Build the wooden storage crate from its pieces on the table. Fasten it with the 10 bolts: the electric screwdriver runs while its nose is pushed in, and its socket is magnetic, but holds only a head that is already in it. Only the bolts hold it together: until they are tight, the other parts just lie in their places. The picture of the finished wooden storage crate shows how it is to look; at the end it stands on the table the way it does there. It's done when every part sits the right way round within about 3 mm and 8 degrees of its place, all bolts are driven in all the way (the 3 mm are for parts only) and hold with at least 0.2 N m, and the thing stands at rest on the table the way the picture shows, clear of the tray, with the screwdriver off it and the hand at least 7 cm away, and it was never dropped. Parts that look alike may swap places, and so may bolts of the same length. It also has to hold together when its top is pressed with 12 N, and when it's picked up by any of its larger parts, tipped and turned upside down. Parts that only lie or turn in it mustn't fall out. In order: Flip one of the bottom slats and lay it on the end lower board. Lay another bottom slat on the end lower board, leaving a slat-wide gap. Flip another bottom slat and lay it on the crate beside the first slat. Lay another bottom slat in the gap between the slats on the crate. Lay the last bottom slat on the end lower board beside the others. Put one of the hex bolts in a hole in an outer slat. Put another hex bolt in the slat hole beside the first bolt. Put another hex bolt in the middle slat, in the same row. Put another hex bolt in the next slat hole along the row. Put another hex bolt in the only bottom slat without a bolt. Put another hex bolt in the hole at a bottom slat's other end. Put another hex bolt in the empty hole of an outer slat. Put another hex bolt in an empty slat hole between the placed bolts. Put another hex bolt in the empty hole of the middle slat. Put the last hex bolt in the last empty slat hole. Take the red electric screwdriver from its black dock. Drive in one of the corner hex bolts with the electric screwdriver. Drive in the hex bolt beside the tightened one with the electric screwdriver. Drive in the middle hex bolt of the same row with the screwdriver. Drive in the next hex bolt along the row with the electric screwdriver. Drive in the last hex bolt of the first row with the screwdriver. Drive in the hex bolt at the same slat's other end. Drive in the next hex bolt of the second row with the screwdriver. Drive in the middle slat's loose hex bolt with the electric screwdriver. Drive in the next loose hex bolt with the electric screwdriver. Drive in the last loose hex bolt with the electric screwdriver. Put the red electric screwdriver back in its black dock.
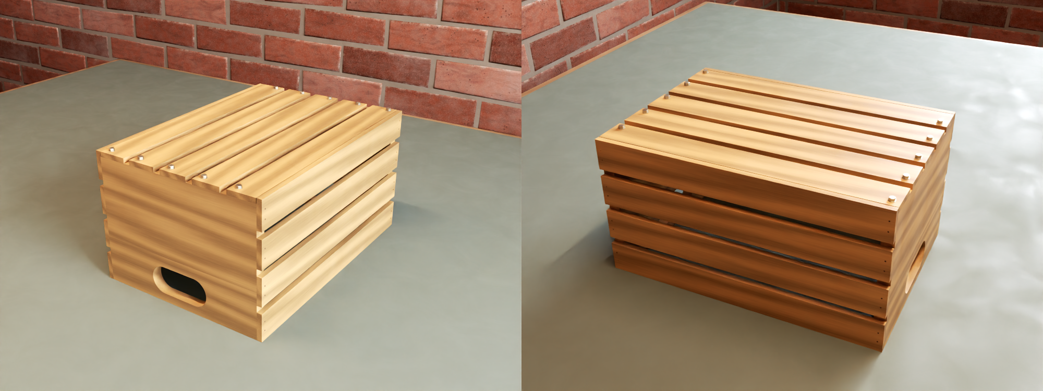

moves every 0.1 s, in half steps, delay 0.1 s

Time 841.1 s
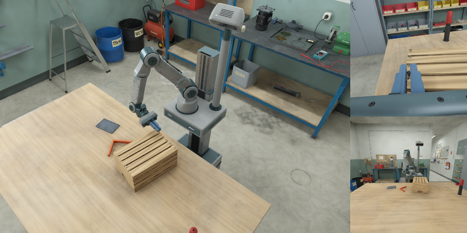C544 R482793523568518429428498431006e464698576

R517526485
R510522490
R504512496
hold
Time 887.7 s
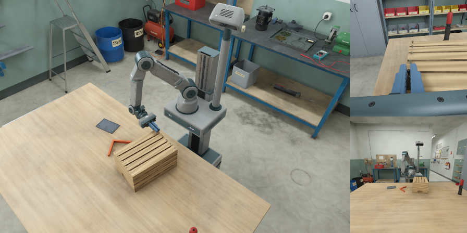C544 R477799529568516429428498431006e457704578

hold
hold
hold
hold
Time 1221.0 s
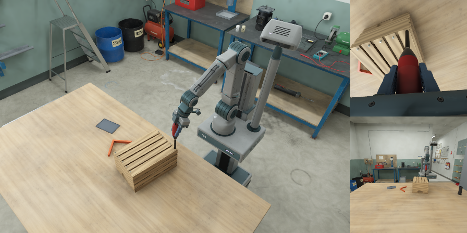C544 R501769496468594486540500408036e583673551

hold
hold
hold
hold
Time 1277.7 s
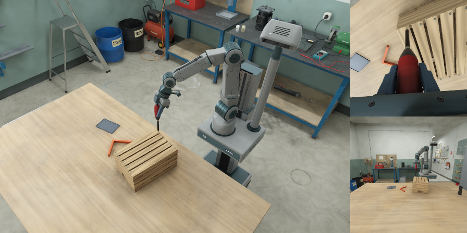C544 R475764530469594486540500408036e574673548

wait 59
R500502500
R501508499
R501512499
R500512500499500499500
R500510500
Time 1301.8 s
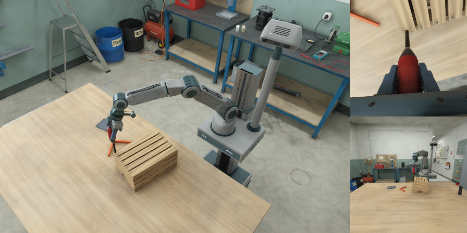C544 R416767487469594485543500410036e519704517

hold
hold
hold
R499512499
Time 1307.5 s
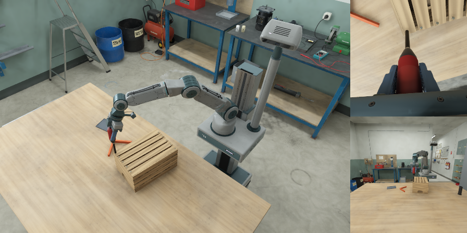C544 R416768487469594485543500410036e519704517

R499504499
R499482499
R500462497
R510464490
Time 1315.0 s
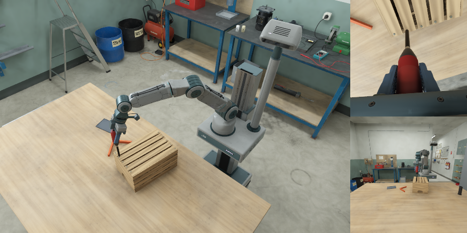C544 R422765479469594485543500410036e524701514

R501508499
R501508499
R499514499
R499516499
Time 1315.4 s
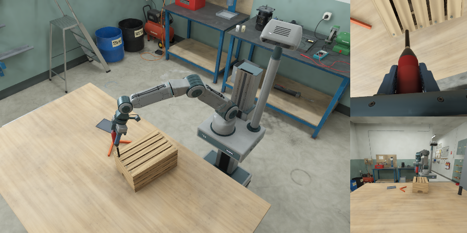C544 R422766479468594485543500410036e524700514

R499516499
hold
hold
hold
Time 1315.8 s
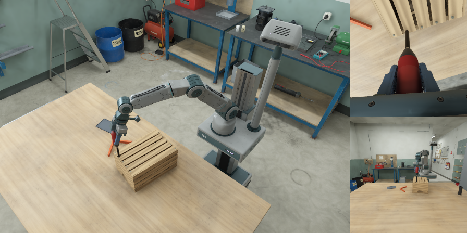C544 R422767479468594485543500410036e524701514

R501510499
hold
hold
R499510499
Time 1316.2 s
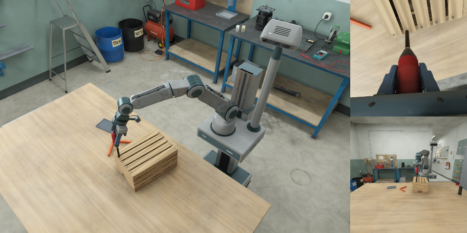C544 R422767479468594485543500410036e524700514

hold
hold
hold
hold
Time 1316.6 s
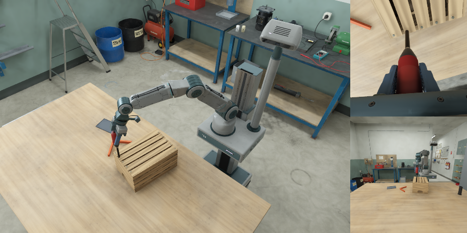C544 R422767479468594485543500410036e524701514

R500510500
hold
R499510499
hold
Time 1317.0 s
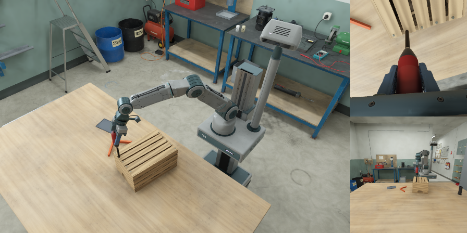C544 R422767479468594485543500410036e524701514

hold
R501510499
hold
hold
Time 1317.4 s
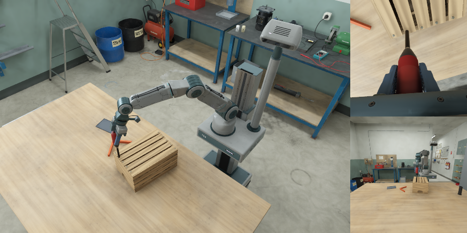C544 R422768479468594485543500410036e524701514

hold
hold
R499510499
hold
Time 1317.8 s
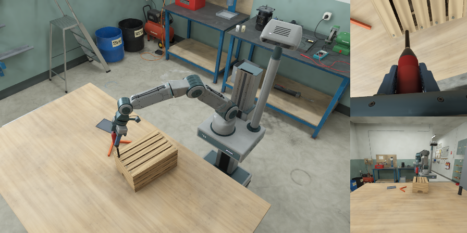C544 R422768479468594485543500410036e524701514

hold
R500510500
hold
hold
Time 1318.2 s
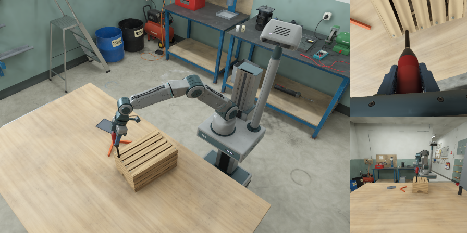C544 R422768479468594485543500410036e524701514

hold
hold
hold
R501510499
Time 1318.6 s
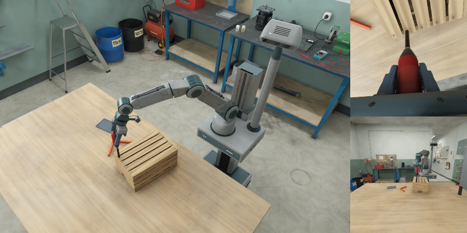C544 R422768479468594485543500410036e524701514

hold
hold
R499510499
R499512499
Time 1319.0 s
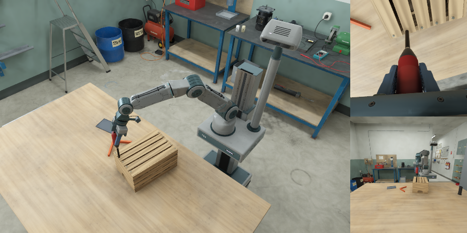C544 R422768479468594485543500410036e524701514

hold
hold
hold
hold
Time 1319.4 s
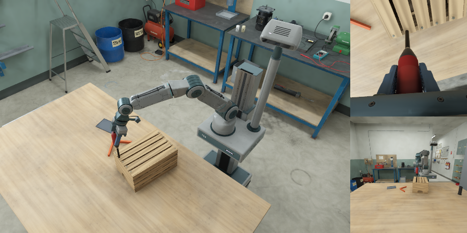C544 R422768479468594485543500410036e524701514

hold
hold
hold
hold
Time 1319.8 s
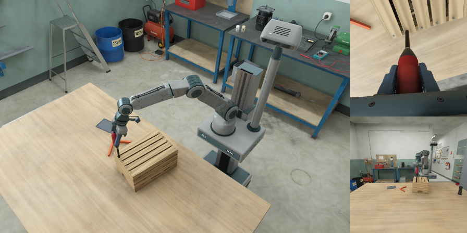C544 R422768479468594485543500410036e524701514

hold
hold
hold
hold
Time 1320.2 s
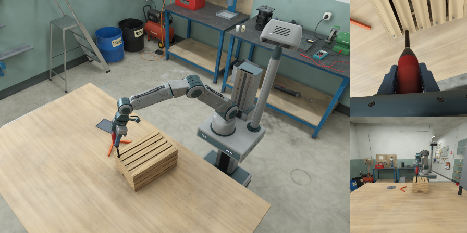C544 R422768479468594485543500410036e524701514

hold
hold
hold
hold
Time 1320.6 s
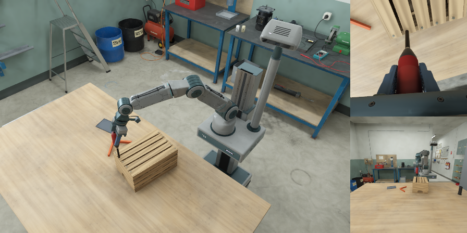C544 R422768479468594485543500410036e524701514

hold
hold
hold
hold
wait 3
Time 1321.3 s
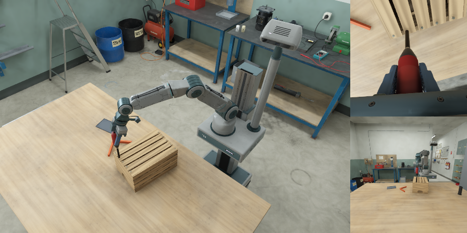C544 R422768479468594485543500410036e524701514

hold
hold
hold
hold
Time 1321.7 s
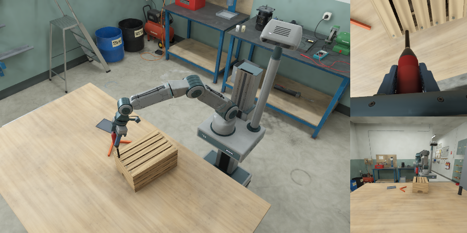C544 R422768479468594485543500410036e524701514

hold
hold
hold
hold
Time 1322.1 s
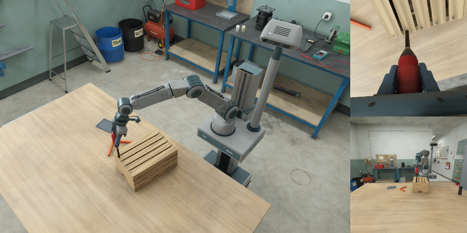C544 R422768479468594485543500410036e524701514

hold
hold
hold
hold
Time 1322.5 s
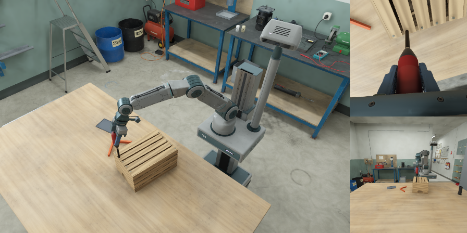C544 R422768479468594485543500410036e524701514

hold
hold
hold
hold
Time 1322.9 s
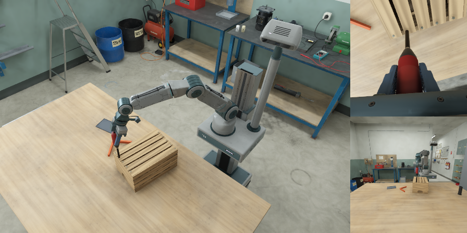C544 R422768479468594485543500410036e524701514

hold
hold
hold
hold
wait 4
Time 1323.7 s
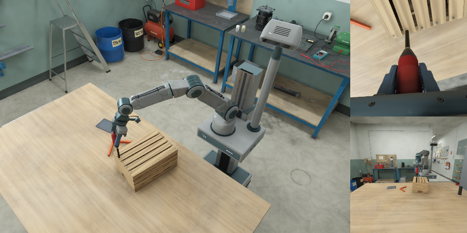C544 R422768479468594485543500410036e524701514

hold
hold
hold
R500498500
R501472499
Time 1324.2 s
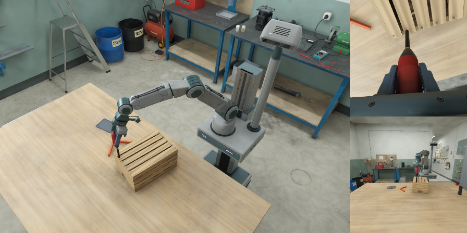C544 R422768479468594485543500410036e524701514

R504460493
R511464485
R519488477
R529504467
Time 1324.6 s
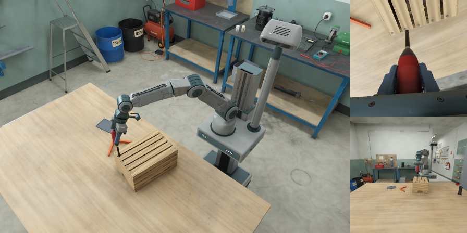C544 R424763476469594485543500410036e525700513

R530504465501500499500
R526502472
R515500484
hold
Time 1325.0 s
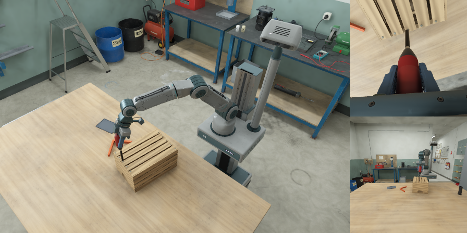C544 R429764471470594485543500410036e528699511

hold
R501498501
hold
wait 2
R500498500
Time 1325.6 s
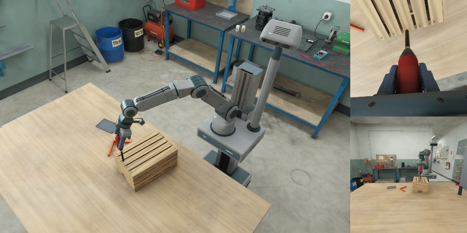C544 R429764470470594485543500410036e529698511

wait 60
R500500500
R500504500
R497510500499500501500
R499510501
R499510501
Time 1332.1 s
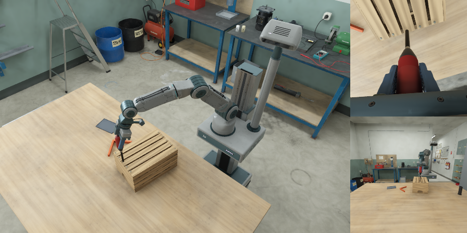C544 R429766471469594485543500410036e528699511

R500508500
R500510500
R500512500
R499514501
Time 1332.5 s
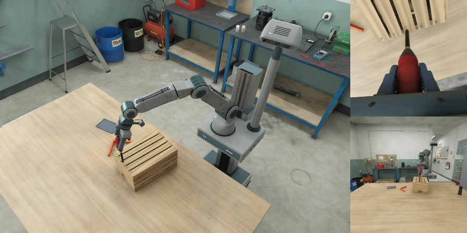C544 R429767471469594485543500410036e528699511

hold
hold
R499510499
hold
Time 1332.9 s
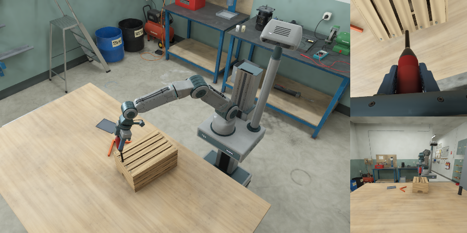C544 R429767471469594485543500410036e528699511

hold
hold
hold
hold
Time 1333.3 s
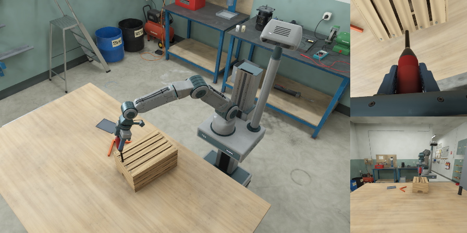C544 R429767471469594485543500410036e528699511

R500510500
hold
hold
R499512499
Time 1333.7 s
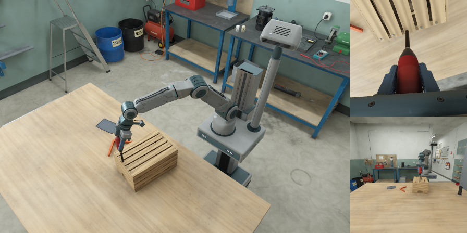C544 R429767471469594485543500410036e528699511

hold
hold
hold
hold
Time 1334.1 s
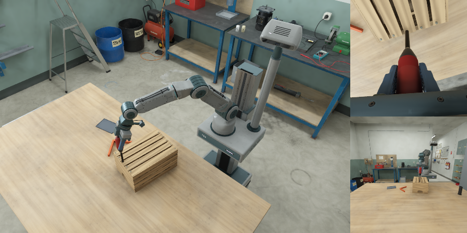C544 R429768471469594485543500410036e528699511

hold
hold
hold
R500510500
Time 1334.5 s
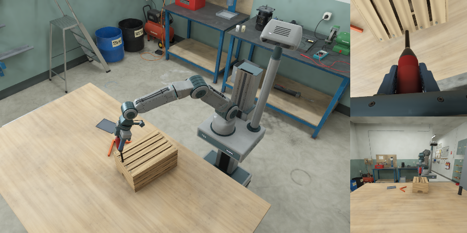C544 R429768471469594485543500410036e528699511

hold
hold
hold
hold
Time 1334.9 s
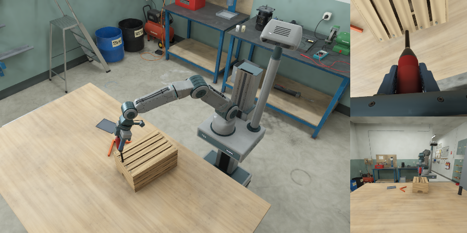C544 R429768471469594485543500410036e528699511

hold
hold
R499510499
hold
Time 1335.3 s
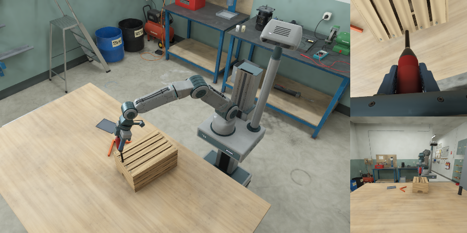C544 R429768471469594485543500410036e528699511

R500512500
hold
hold
R499510499
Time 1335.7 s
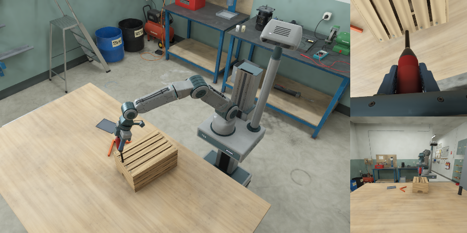C544 R429768471469594485543500410036e528699511

hold
hold
R500510500
hold
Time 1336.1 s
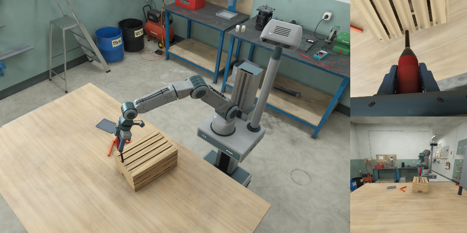C544 R429768471469594485543500410036e528699511

hold
hold
R499512499
hold
